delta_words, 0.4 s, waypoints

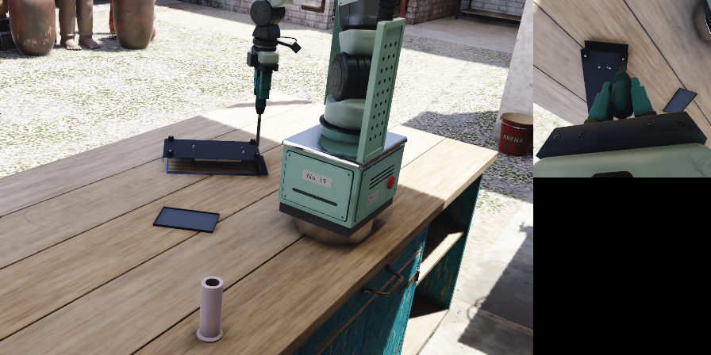R 24 465 1643, 0 100 0, 38 0 -92, 30. Camera 1478, 3 40 91, 100 -8 0

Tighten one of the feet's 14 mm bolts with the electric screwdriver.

R right 2 near 2 ccw 1 close 30
